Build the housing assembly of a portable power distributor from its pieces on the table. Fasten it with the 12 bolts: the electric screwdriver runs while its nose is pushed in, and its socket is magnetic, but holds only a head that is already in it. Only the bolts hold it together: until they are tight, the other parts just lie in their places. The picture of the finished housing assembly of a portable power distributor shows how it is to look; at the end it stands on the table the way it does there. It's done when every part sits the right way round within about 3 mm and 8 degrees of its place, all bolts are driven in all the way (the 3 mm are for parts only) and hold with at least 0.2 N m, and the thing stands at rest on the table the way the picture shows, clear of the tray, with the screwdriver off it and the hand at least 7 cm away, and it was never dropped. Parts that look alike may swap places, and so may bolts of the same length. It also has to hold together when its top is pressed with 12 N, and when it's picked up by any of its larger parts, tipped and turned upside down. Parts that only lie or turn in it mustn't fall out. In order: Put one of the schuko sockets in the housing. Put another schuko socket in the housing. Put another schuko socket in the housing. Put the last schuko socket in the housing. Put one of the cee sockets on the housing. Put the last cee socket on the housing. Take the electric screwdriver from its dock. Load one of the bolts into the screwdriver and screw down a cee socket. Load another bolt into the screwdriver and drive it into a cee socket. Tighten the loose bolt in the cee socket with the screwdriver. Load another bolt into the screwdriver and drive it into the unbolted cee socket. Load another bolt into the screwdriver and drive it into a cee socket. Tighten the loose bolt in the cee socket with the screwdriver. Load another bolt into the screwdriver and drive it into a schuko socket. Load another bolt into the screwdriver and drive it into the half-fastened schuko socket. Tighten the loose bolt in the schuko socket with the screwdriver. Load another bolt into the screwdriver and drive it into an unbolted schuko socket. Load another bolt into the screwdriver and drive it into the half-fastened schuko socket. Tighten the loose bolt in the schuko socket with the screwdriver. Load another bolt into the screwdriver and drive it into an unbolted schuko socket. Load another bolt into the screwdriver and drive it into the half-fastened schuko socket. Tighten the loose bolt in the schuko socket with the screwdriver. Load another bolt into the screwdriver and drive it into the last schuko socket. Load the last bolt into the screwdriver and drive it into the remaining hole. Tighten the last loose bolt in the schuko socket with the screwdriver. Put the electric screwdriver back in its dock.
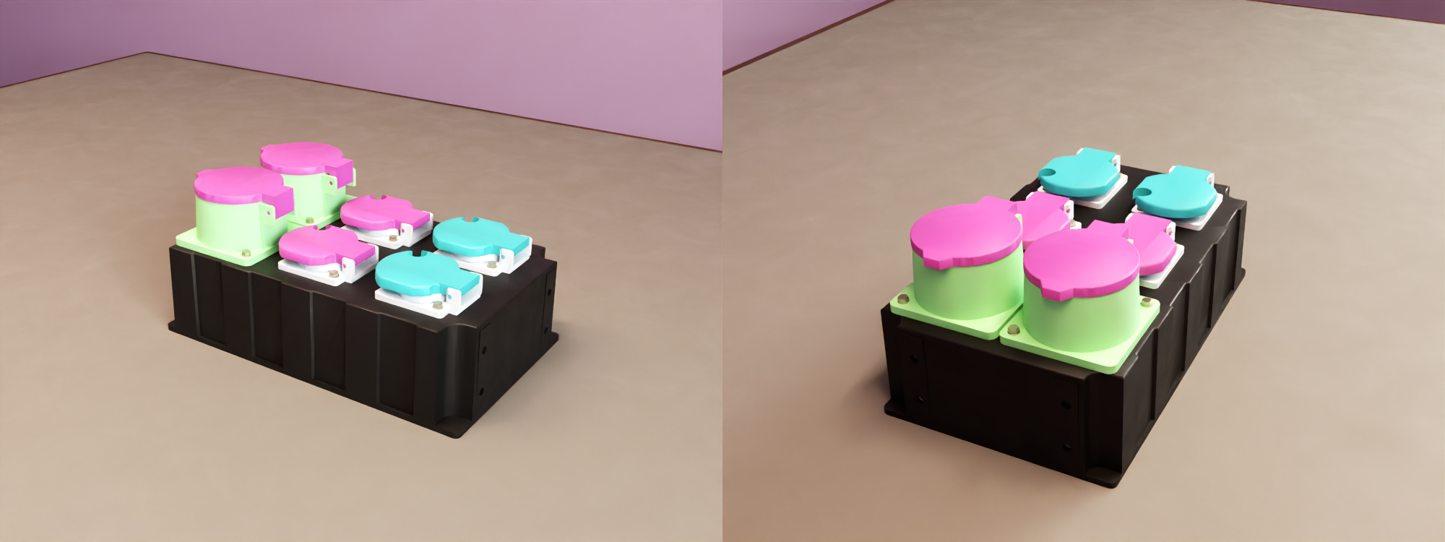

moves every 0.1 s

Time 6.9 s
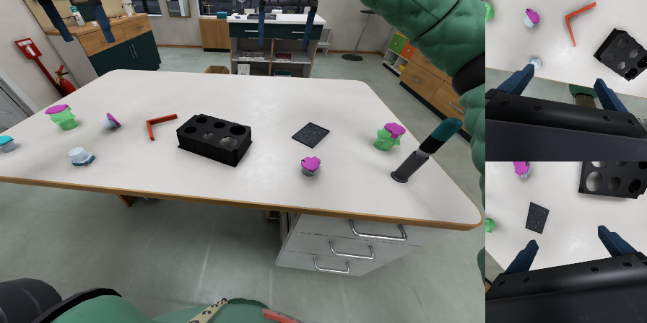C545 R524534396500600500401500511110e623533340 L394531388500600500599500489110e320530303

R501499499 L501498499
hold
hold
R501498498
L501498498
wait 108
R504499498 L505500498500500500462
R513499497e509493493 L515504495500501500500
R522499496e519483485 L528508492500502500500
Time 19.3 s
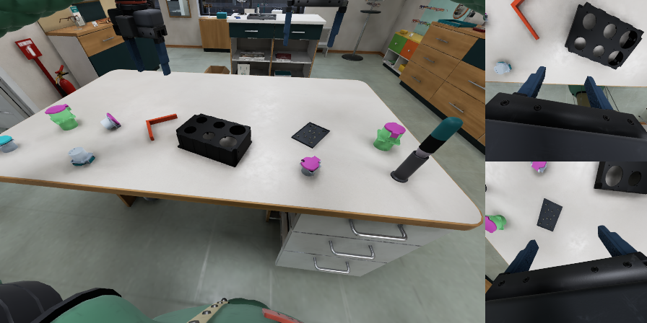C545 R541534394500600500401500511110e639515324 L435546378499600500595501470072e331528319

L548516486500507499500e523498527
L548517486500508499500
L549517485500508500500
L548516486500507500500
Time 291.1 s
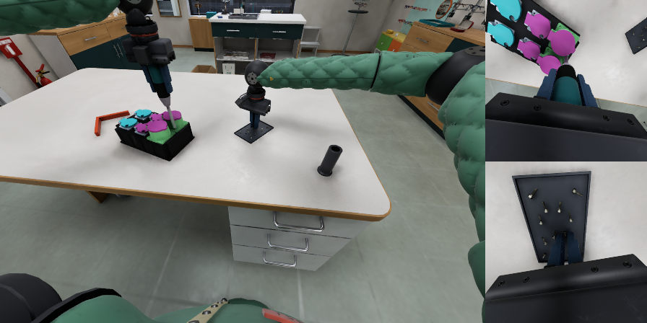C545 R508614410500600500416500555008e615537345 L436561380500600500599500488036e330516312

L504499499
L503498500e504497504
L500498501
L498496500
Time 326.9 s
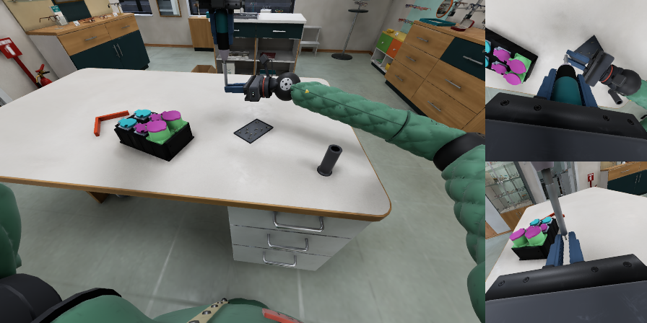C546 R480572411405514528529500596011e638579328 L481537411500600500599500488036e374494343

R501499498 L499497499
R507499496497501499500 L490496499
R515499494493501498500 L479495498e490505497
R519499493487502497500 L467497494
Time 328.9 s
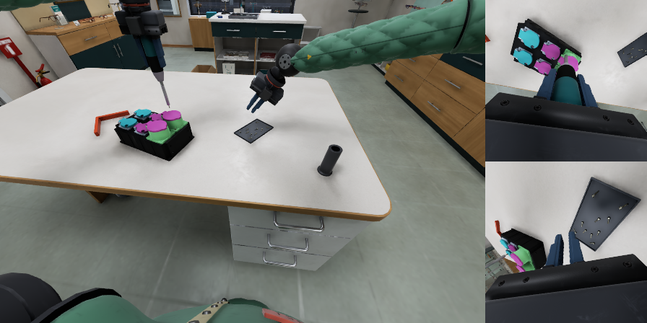C546 R503592406450585516583552481011e629504327 L428549398500600500599500488036e334511316

R506515497484523488500
R507517497485524488500
R507515498487524488500 L501498499
R507515498489524487500
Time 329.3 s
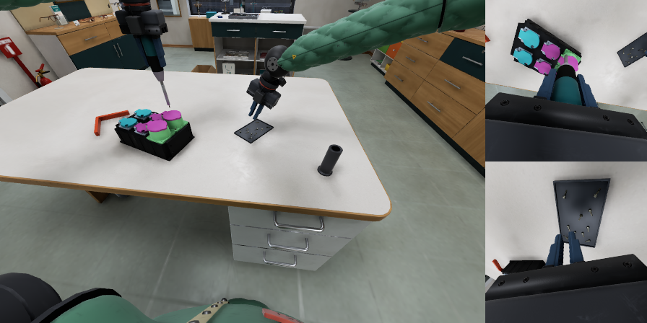C546 R506598405468594510579533447011e614493330 L429549398500600500599500488036e334511316

R506514498490525487500e463494515
R505515497491525487500e471507518
R505516497492524487500e476515519
R504514498495520489500e479517518
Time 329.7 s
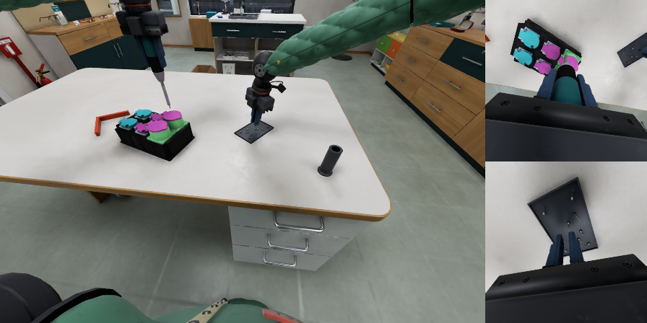C546 R508606404491600503554507416011e603491334 L429549398500600500599500488036e334512316

R503514498497515491500e486520516
R502511498498509495500
R501507499499504498500
hold
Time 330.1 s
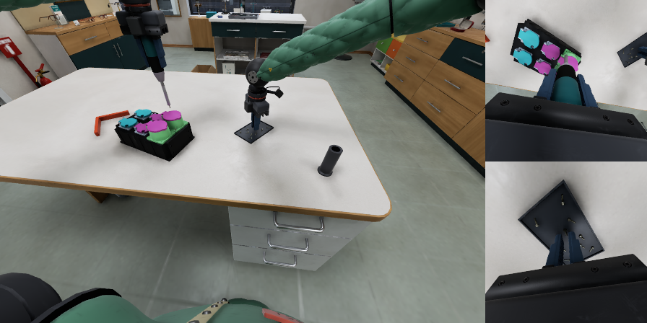C546 R509612404500600500541500409011e599495338 L429549398500600500599500488036e334511316

hold
hold
hold
hold
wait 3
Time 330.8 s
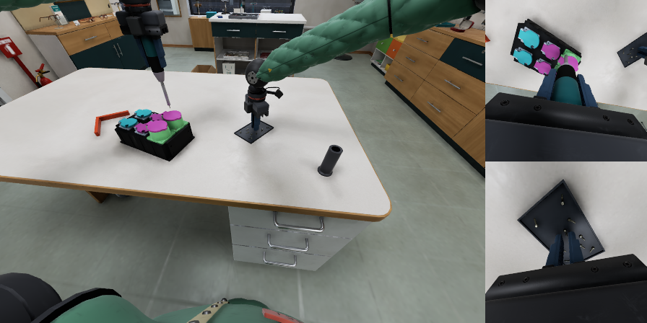C546 R509612404500600500541500409011e599495338 L429549398500600500599500488036e334512316

hold
hold
hold
hold
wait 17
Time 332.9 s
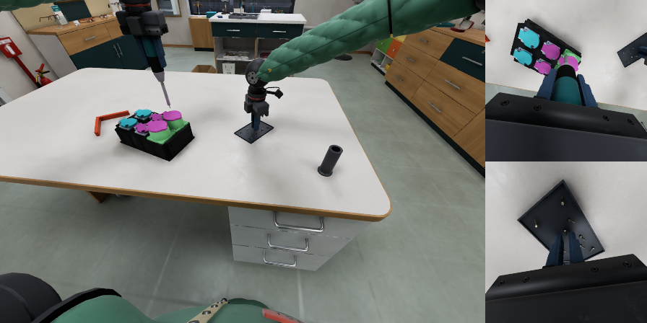C546 R509612404500600500541500409011e599495338 L429549398500600500599500488036e334511316

hold
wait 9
R501499498 L501500498
R500500498 L502508499
R500502498 L502515499
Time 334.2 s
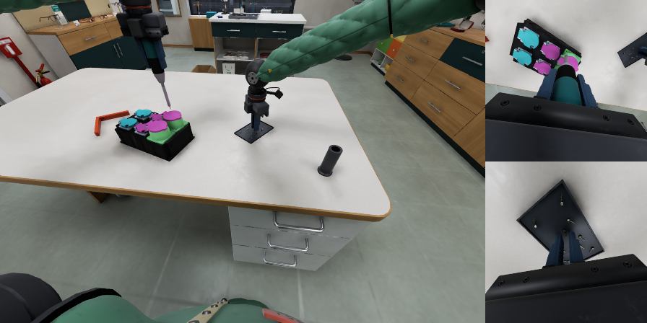C546 R509612404500600500541500409011e599495338 L429550398500600500599500488036e334512316

R500503499 L502517499e502506505
R501503499 L501516499
R501503499 L501511498
R501502499 L501507498
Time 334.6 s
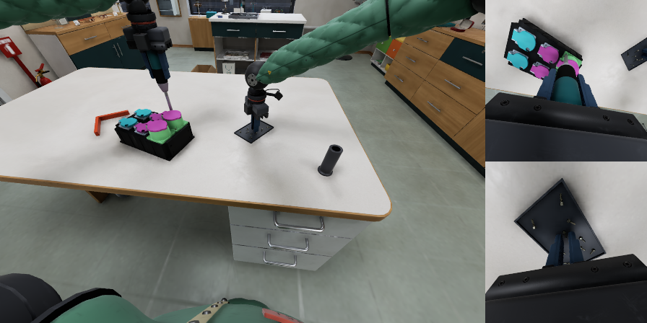C546 R509614404500600500541500409011e599496338 L429558398500600500599500488036e334514316

L501504498
L501501499
L501500499
L501499500
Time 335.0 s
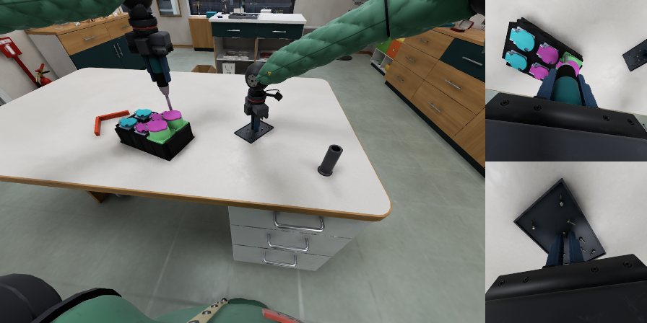C546 R509614404500600500541500409011e599496339 L429560398500600500599500488036e333515317

hold
hold
hold
hold
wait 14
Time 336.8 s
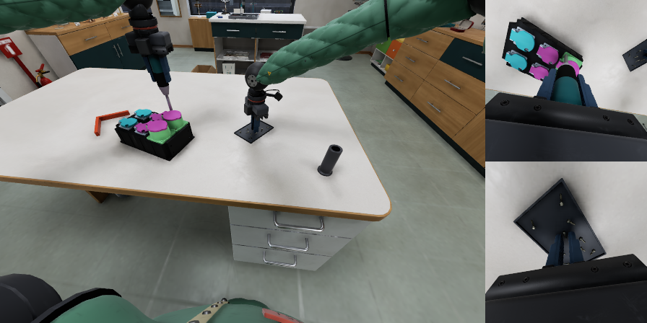C545 R509614404500600500541500409011e599496339 L429561399500600500599500488036e333515317

L502499500
L502499501
L501497501
L499496499
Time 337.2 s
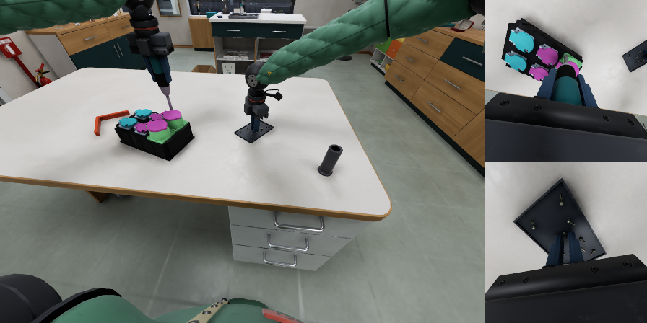C546 R509614404500600500541500409011e599496339 L429561399500600499599500488036e334515317

L498497497
L499497495
L502497496
L504497498
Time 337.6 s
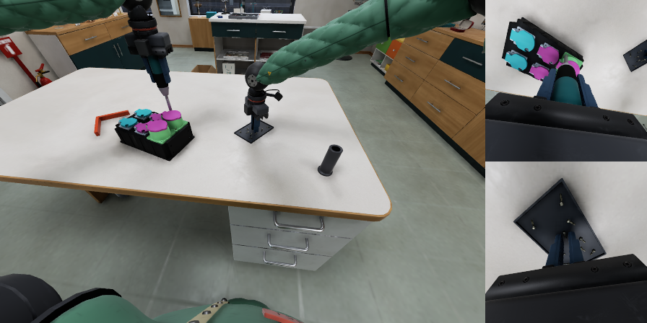C546 R509614404500600500541500409011e599496339 L429561398500600500599500488036e333516316

L505497500
L503497501
L501497501
L499497501
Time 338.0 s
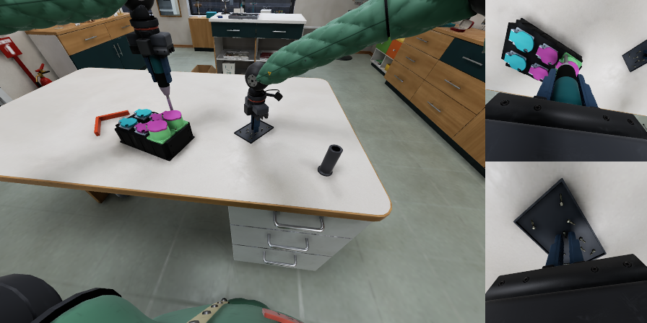C546 R509614404500600500541500409011e599496339 L430561399500600500599500488036e334515317

L499497499
L500498497
hold
hold
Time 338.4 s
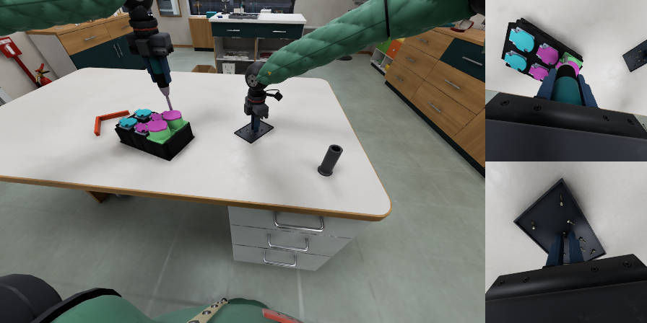C546 R509614404500600500541500409011e599496339 L429561399500600500599500488036e333516317

hold
hold
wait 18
L500498498
L500499498
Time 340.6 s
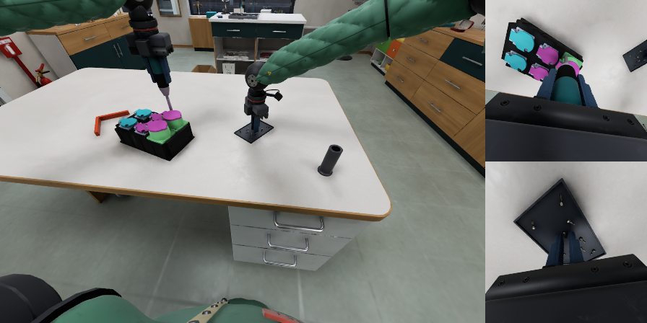C546 R509614404500600500541500409011e599496339 L429561398500600500599500488036e333516317

hold
L501499499
L501499499
hold
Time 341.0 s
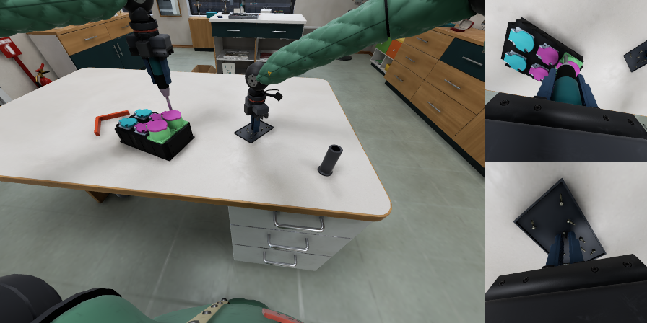C546 R509614404500600500541500409011e599496339 L429562398500600500599500488036e333516317

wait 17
L501498499
L501499499
L501500499
L501502499e503500504
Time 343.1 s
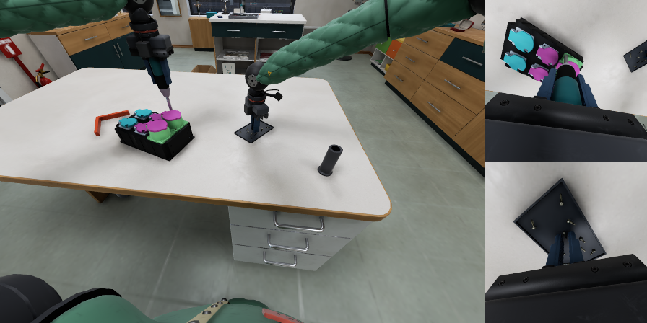C546 R509614404500600500541500409011e599496339 L429562399500600500599500488036e333516317

L501504499
L501504499
hold
L500502499
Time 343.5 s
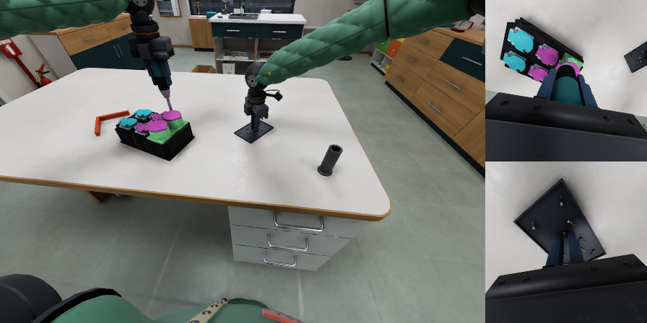C545 R509614404500600500541500409011e598497339 L429563399500600500599500488036e333516317

hold
hold
L500501498
L501501498
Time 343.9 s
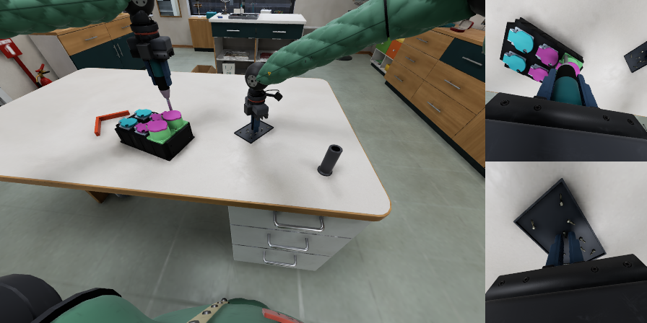C545 R509614404500600500541500409011e598497339 L429563399500600500599500488036e333516317

hold
hold
L501501499
hold
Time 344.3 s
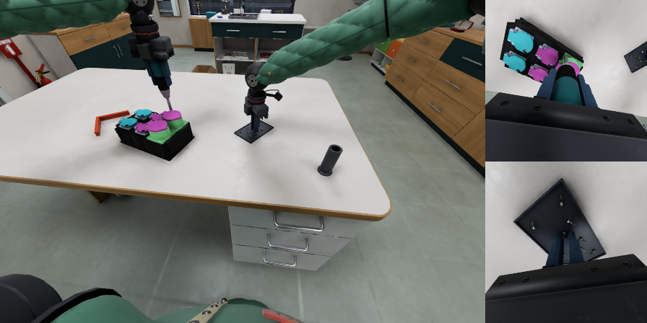C545 R509614404500600500541500409011e598497339 L429563399500600500599500488036e333516317

L501501500
L501500499
L501498498
hold
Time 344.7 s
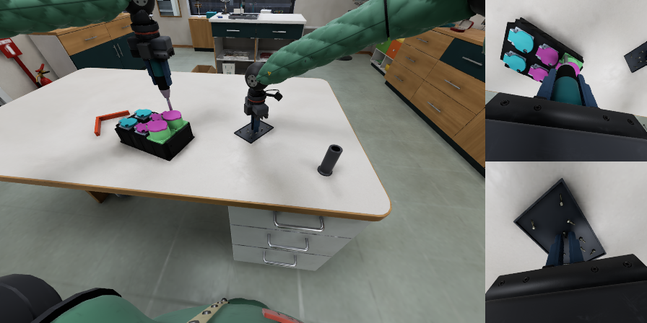C545 R509614404500600500541500409011e598496339 L429563399500600500599500488036e333516317

hold
hold
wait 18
L501502499
L501503499
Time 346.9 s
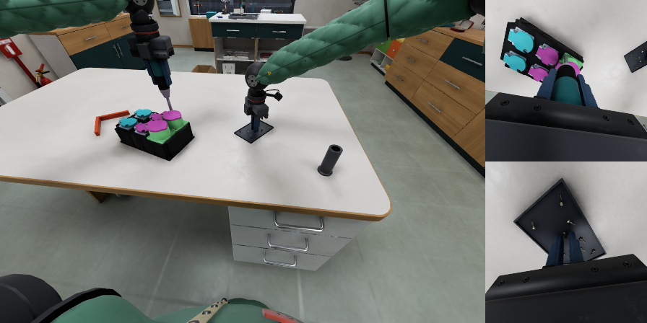C545 R509614404500600500541500409011e599496339 L429563399500600500599500488036e333516317

hold
L500502498
L500503498
hold
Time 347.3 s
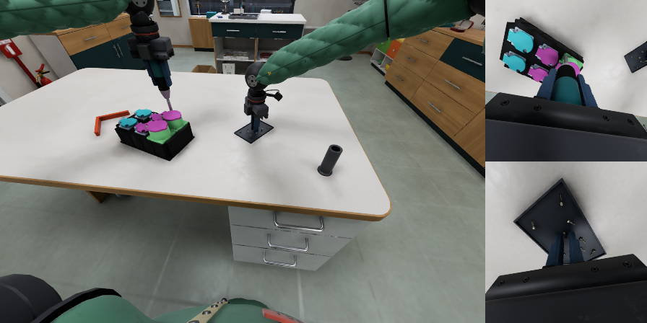C545 R509614404500600500541500409011e598497339 L429564399500600500599500488036e333517317

L501503499
hold
L501503499
hold
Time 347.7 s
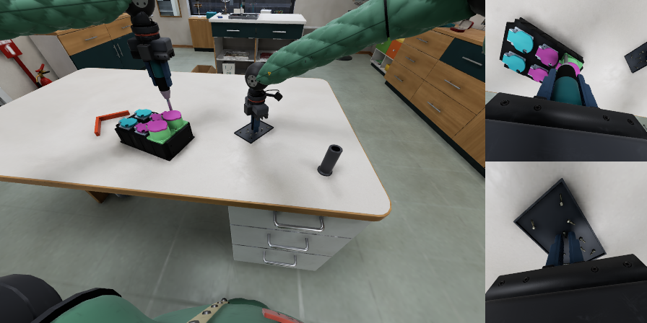C545 R509614404500600500541500409011e598497339 L429564399500600500599500488036e333517317

L501503499
hold
L501504498
hold
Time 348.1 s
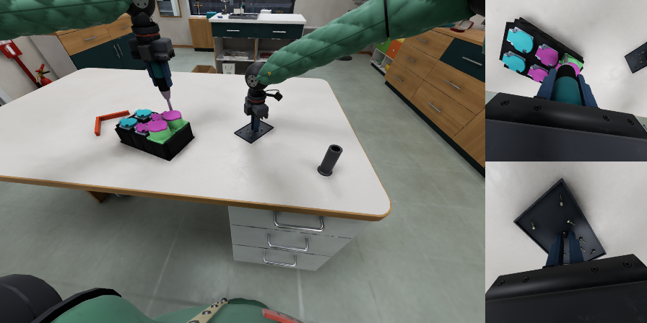C545 R509614404500600500541500409011e598497339 L429564399500600500599500488036e333517317

hold
L500503499
hold
L501504499
